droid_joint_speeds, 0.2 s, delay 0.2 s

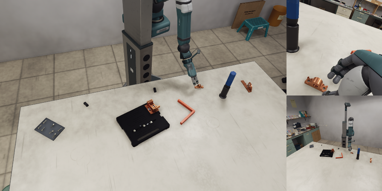R joints 96 43 123 -28 35, 34 -525 57, 32 -20 -92, -55 -84 -1, 26, tips 15 26 125, 24 67 125, 7 67 125. Torso joints 636. Base. Camera -793 -1145 1047, 36 54 -76, 84 -55 0

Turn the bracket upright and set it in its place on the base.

[-0.06, 0.21, -0.21, 0.00, 0.00, 0.72, 0.000, 0.000, 0.000, 0.000, 0.000, 0.000, 0.000, 0.000, 0.000, 0.000, 0.000, 0.000, 0.00]
